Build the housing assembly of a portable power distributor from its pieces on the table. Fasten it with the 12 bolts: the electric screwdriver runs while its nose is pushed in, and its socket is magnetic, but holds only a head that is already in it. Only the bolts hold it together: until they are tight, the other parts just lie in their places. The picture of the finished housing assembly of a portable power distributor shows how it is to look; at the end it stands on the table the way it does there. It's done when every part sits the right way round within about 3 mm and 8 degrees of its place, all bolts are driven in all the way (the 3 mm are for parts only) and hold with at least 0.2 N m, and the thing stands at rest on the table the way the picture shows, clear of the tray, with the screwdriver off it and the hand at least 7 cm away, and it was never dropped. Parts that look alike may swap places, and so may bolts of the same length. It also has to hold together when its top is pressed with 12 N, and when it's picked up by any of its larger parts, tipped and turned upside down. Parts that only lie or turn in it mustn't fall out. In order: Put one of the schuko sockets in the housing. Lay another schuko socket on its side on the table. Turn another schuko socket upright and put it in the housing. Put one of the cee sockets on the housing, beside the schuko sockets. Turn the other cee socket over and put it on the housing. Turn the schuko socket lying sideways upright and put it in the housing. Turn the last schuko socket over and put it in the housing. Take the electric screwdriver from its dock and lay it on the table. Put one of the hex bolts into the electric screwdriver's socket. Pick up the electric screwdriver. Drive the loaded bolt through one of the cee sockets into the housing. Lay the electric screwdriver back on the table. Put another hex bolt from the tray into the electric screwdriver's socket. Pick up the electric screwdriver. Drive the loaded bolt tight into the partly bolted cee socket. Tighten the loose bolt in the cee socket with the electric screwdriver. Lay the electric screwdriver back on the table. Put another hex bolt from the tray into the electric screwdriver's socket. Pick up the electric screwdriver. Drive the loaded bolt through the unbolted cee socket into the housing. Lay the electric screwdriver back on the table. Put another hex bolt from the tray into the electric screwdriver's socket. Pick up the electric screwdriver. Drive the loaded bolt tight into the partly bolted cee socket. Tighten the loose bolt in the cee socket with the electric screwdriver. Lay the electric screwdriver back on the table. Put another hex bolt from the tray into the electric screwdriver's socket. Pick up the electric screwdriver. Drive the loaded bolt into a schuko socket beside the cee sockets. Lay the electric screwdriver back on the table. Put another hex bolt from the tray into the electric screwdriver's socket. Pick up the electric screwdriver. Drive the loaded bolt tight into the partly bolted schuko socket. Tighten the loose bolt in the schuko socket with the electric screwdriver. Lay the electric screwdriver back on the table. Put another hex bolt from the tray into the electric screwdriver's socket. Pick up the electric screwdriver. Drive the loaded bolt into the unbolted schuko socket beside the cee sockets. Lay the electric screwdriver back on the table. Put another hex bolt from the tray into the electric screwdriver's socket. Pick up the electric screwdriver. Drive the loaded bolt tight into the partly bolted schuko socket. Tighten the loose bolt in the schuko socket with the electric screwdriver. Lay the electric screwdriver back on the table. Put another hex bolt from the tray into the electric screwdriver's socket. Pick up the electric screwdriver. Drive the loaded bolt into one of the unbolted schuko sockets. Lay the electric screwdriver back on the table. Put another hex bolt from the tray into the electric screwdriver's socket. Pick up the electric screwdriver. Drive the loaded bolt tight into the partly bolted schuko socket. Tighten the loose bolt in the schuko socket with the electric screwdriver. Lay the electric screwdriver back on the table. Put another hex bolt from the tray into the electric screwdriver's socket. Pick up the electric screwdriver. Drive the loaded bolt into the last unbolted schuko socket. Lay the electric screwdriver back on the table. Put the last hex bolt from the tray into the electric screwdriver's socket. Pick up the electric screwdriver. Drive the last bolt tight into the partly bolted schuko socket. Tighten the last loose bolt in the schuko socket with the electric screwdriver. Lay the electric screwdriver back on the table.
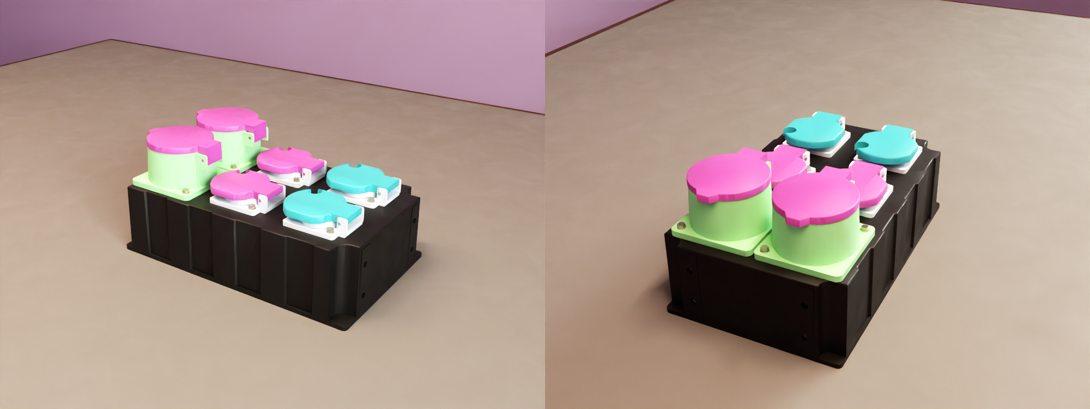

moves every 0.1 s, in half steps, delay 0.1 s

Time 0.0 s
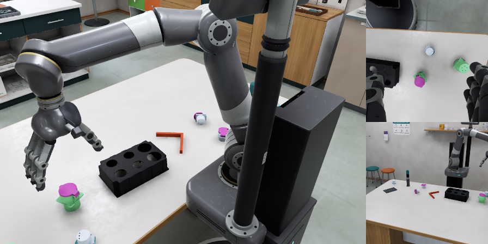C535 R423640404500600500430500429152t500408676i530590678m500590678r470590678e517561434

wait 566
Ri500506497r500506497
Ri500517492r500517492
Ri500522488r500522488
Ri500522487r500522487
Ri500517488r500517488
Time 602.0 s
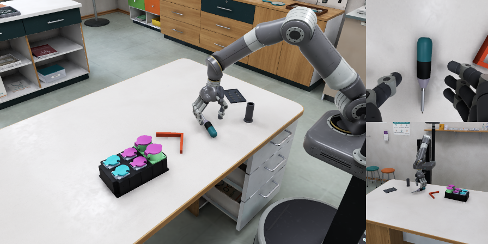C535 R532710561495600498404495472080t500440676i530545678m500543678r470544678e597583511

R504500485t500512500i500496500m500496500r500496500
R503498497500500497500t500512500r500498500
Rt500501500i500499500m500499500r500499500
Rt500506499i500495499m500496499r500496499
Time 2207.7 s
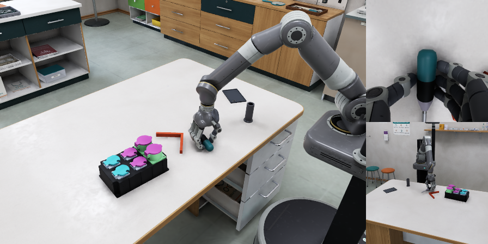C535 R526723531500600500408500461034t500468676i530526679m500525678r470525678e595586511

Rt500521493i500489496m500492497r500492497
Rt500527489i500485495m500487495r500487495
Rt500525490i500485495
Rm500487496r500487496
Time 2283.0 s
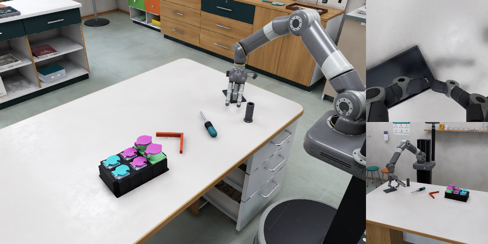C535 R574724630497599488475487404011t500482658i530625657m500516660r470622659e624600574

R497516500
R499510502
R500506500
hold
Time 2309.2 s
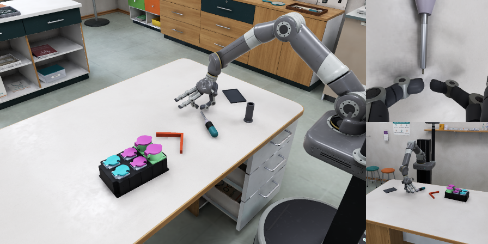C535 R521722601468594491409467474009t500483658i530619662m500515660r470625657e605598557

R500460503i500503497
R500474500i500503497
hold
Ri500505496
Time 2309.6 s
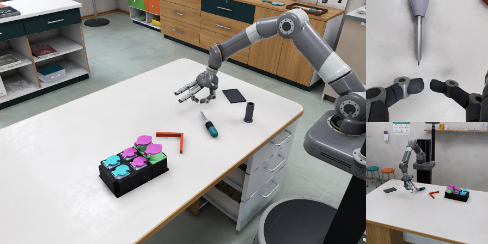C535 R521713602468594491409467474009t500483658i530616664m500515660r470625657e607594555

R500500500i500506495
hold
Ri500505496
Ri500505496
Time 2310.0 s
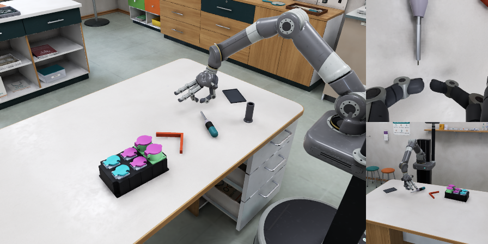C535 R521713602468594491409467474009t500483658i530618663m500515660r470625657e607594555

Ri500505496
Ri500503497
hold
hold
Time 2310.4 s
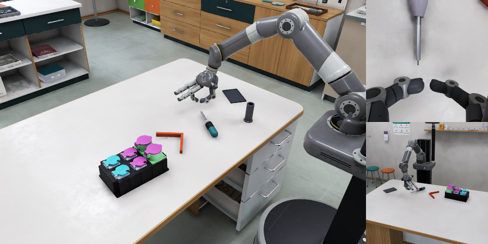C535 R521713602468594491409467474009t500483658i530623659m500515660r470625657e607594555

hold
hold
Rt500496505i500498502m500504504r500498502
Rt500479516i500490508m500521515r500489508
Rt500453522i500478516m500549521r500477516
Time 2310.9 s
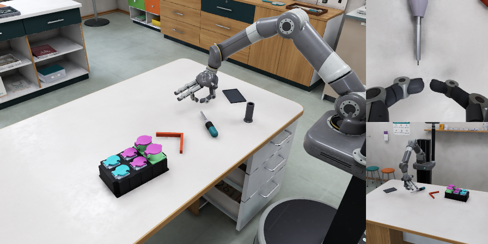C535 R521713602468594491409467474013t500481660i530623658m500517663r470624658e607594555

Rt500439515i500474517m500564513r500476516
Rt500448504i500476513r500477513
Rt500464496
Rm500513497
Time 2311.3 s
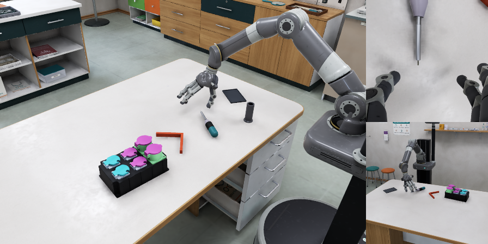C535 R521713602468594491409467474129t500426680i530598675m500578681r470599675e607594555

Rt500491497
hold
hold
hold
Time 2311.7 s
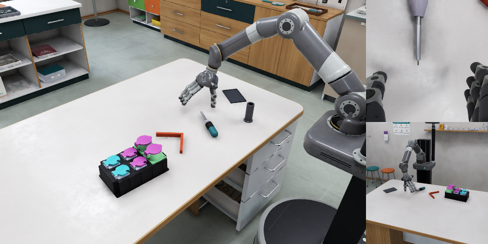C535 R521713602468594491409467474152t500408676i530591678m500590678r470591678e607594555

hold
R501498496t500509500i500491500m500492500r500491500
R504496485500500497500t500513500i500487500m500488500r500487500
R507492472502500494500t500512500i500489500m500489500
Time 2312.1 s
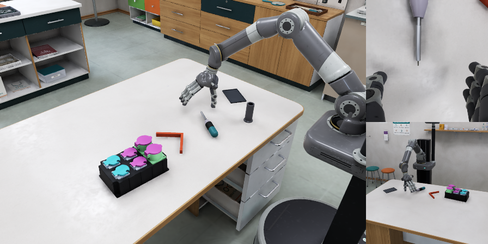C535 R522713601469595491409468474144t500415676i530582679m500582679r470582679e607594554

R513488459503500490500t500509499i500489499m500489499r500490499
R518486442503500487500t500507500i500489500m500489500r500489500
R520486426504500485500t500506500i500489500m500489500r500489500
R521492416504500483500t500506500i500488500m500488500r500488500
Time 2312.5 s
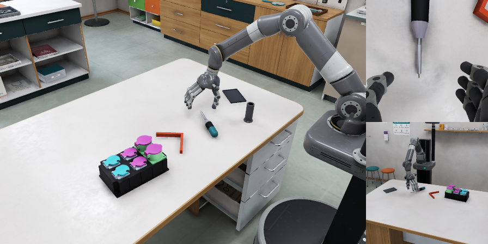C535 R525710591476597493407475474123t500424676i530570678m500570678r470571678e606589548

R521498413505500481500t500507500i500488500m500489500r500489500
R521502416505500481500t500508500i500488500m500488500r500489500
R524504416505500481500t500509500i500488500m500488500r500488500
R521502421504500483500t500510500i500488500m500488500r500488500
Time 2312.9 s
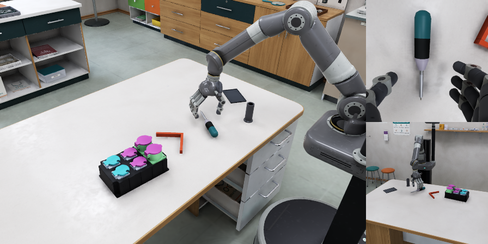C535 R531710570490599498404490473099t500433676i530554678m500554678r470555678e605582531

R517502433503500484500t500510500i500488500m500488500r500488500
R510502451503500487500t500511500i500488500m500488500r500488500
R507502470502500491500t500511500i500495500m500495500r500490500
R504500483t500510500i500495500m500495500r500495500
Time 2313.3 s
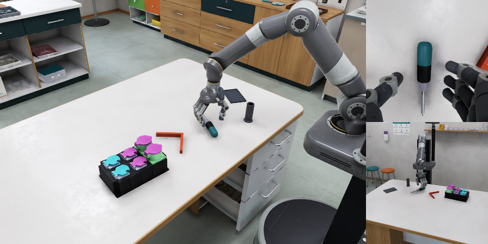C535 R533711559499600500404499473076t500443676i530542678m500542678r470543678e603580524

Rt500511500i500497500m500496500r500496500
Rt500511500i500497500r500498500
Rt500502500r500498500
Rt500509498i500494499m500494499r500494499
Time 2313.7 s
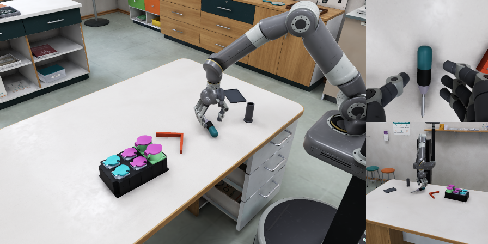C535 R534711558499600500404499473060t500455676i530538678m500538678r470538678e603580523

Rt500518496i500489498m500490498r500490498
Rt500521495i500489498m500489498r500489498
Rt500499501i500504501m500504501r500504501
hold
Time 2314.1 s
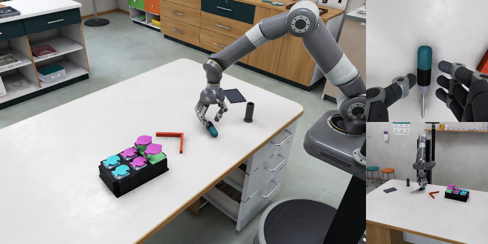C535 R534711558499600500404499473036t500470673i530529677m500529677r470529677e603580523

Rt500490503
hold
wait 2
R502502501
R503510500
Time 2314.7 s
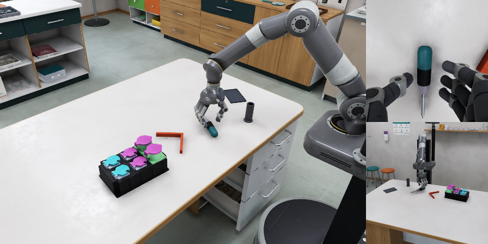C535 R534711558499600500404499473053t500461676i530537678m500537678r470537678e603580523

R504518501
R504528501501498498500
R506536502
R504540501
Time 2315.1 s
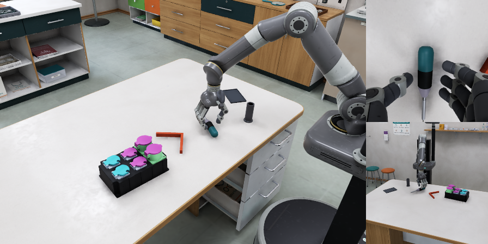C535 R534714558500600500404500472053t500461676i530537678m500537678r470537678e602582523

R503534503
R502524501
R501514498
R501506498
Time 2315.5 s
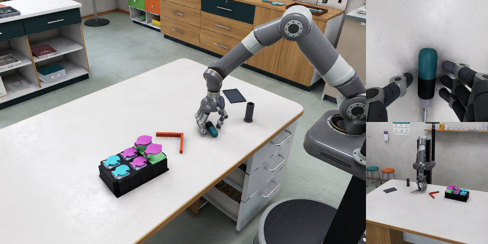C535 R535722558500600500404500472053t500461676i530537678m500537678r470537678e599585525

hold
hold
Rt500505500i500495500m500494500r500494500
hold
Rt500505500i500495500r500494500
